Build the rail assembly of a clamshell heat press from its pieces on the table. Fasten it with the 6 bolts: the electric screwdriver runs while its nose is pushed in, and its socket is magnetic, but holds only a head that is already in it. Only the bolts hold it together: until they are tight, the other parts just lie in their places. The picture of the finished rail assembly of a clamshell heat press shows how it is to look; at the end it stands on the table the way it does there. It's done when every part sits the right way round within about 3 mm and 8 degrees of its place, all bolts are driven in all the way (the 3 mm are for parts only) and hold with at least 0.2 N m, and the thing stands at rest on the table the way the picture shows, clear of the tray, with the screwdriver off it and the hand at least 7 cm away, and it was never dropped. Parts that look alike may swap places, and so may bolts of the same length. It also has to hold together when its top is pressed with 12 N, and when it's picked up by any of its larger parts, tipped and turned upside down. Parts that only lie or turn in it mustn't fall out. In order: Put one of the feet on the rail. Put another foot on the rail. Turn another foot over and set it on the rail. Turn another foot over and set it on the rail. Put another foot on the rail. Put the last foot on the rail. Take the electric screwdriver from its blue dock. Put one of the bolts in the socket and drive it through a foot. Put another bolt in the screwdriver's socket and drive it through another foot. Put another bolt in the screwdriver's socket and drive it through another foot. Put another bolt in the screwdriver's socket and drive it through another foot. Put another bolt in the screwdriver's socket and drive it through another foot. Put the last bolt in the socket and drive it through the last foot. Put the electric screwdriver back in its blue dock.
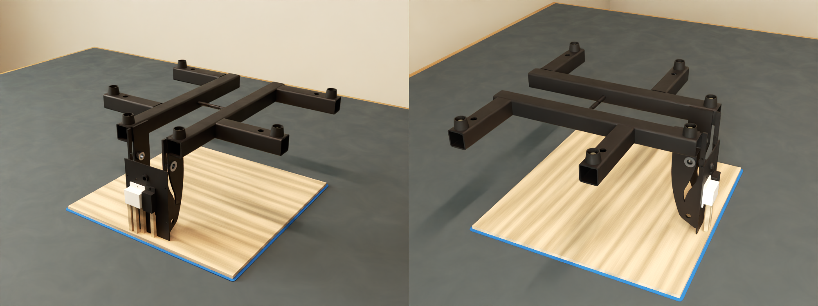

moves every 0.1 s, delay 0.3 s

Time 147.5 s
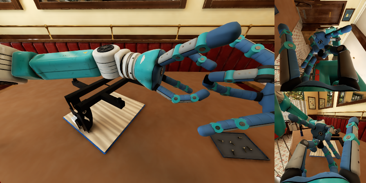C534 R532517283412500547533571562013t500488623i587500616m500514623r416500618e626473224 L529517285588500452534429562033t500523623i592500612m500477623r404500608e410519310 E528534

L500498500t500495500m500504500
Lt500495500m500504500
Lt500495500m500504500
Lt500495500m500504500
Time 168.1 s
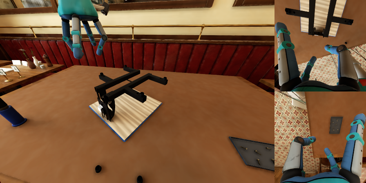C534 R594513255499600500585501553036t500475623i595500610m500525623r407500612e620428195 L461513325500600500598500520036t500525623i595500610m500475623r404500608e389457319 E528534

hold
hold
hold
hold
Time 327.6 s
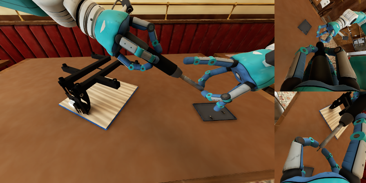C542 R543540296431571514521500598015t500486612i596500608m500514611r408500612e634477246 L510520303588545484547413515022t500517622i517500623m500482622r482500623e394477303 E512542

Lt499470478i459498466m498540465r542498464
Lt499470478i459498466m498540465r542498464
Lt499470478i459498466m498540465r542498464
Lt499470478i459498466m498540465r542498464
Lt499470478i459498466m498540465r542498464
Lt499470478i459498466m498540465r542498464
Lt499470478i459498466m498540465r542498464
Lt499470478i459498466m498540465r542498464
Lt499470478i459498466m498540465r542498464
Lt499470478i459498466m498540465r542498464
Lt499470478i459498466m498540465r542498464
Lt499470478i459498466m498540465r542498464
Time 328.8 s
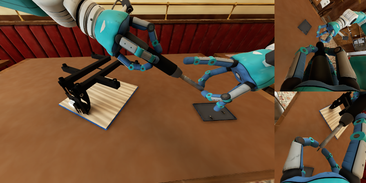C542 R543540296431571514521500598015t500486612i596500608m500514611r408500612e634477246 L510520303588545484547413515022t500517622i517500623m500482622r482500623e394477303 E512542

Lt499470478i459498466m498540465r542498464
Lt499470478i459498466m498540465r542498464
Lt499470478i459498466m498540465r542498464
Lt499470478i459498466m498540465r542498464
Lt499470478i459498466m498540465r542498464
Lt499470478i459498466m498540465r542498464
R503495499 L497496499t499470478i459498466m498540465r542498464
R507490498 L492493501t499470478i459498466m498540465r542498464
R513485497496504500500 L482488503501500502500t499470478i459498466m498540465r542498464
R520482497489511499500 L472483504502501504500t499470478i459498466m498540465r542498464
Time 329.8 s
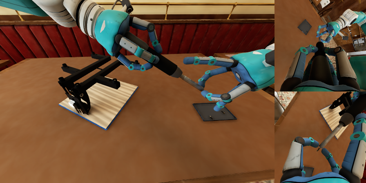C542 R544540296431571514521500598015t500486612i596500608m500514611r408500612e634477246 L509520303588545484547413515022t500517622i517500623m500482622r482500623e393477303 E512542

R524484499481520499500 L465478505505502508500t499470478i459498466m498540465r542498464
R526491502474528499500 L460477507507502513500t499470478i459498466m498540465r542498464
R526498505471532499500 L458475509508503517500t499470478i459498466m498540465r542498464
R524503506471534498500e499484501 L457476509509504519500t499470478i459498466m498540465r542498464e484460483
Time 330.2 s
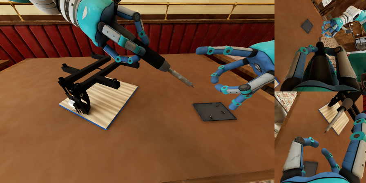C542 R552534295434574514537515592015t500486612i596500608m500514611r408500612e637470241 L498515305584552484553416511022t500517622i517500623m500482622r482500623e384471298 E512542

R523505506472535497500 L456477510509505521500t499470478i459498466m498540465r542498464
R521507507474535497500 L455479510509506522500t499470478i459498466m498540465r542498464
R520509506475536498500 L456480510509506523500t499470478i459498466m498540465r542498463
R518509506475538498500 L457480511509507523500t499470478i459498466m498540465r542498463
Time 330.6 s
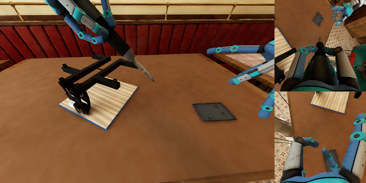C542 R563535298443581512574545549015t500486612i596500608m500514611r408500612e637464241 L479506309566575489575434497022t500517622i517500623m500482622r482500623e377455291 E512542

R517510507476538497500e494490510 L456481511508507523500t499470478i459498466m498540465r542498464
R516511508477538496500 L454483510507507523500t499470478i459498466m498540465r542498464
R514511508479539496500 L453487510506507521500t499470478i459498466m498540465r542498464
R514512507480540496500 L454491510505506519500t499470478i459498466m498540465r542498463
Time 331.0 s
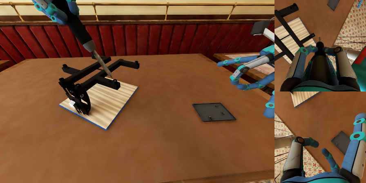C542 R571541301452587510586549484015t500486612i596500608m500514611r408500612e635462244 L459500314536593495591464482022t500517622i517500623m500482622r482500623e375446286 E512542

R514512506481541496500 L458497509504505516500t499470478i459498466m498540465r542498463
R514512506482541496500 L464502509503503511500t499470478i459498466m498540465r542498463
R513512506484541495500e489494514 L472507507501501506500t499470478i459498466m498540465r542498463
R514513506485542495500 L481512503t499470478i459498466m498540465r542498463e495502491
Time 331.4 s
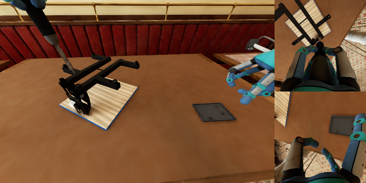C542 R578547304462592507560530426015t500486612i596500608m500514611r408500612e632460249 L439497319509600500596492472022t500517622i517500623m500482622r482500623e372443282 E512542

R514513506486543495500 L489513501t499470478i459498466m498540465r542498463
R514513506487543495500 L496508500t499470478i459498466m498540465r542498463
R513515506488543494500 L499504499t499470478i459498466m498540465r542498463
R513516507489543494500e484499518 Lt499470478i460498466m498540465r542498463
